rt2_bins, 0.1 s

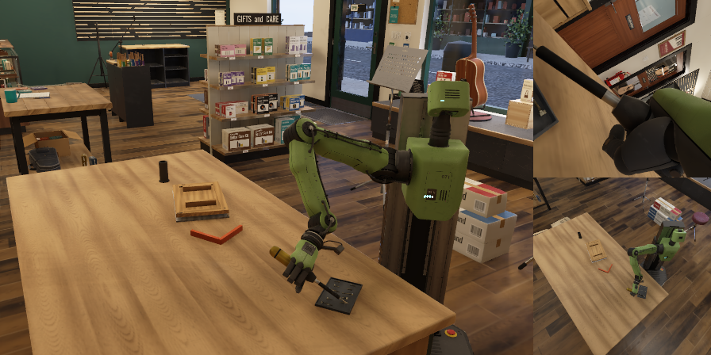R 551 -434 39, 37 -47 -81, 92 3 40, 0, tips 35 64 103, 20 37 69, 6 36 68, -9 33 62. Base. Camera 1618 -327 750, -93 -15 -34, -16 99 1

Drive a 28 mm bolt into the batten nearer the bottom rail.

0 128 128 128 128 128 128 255 128 128 128 128 128 128 128 128 128 128 128 128 128 128 128
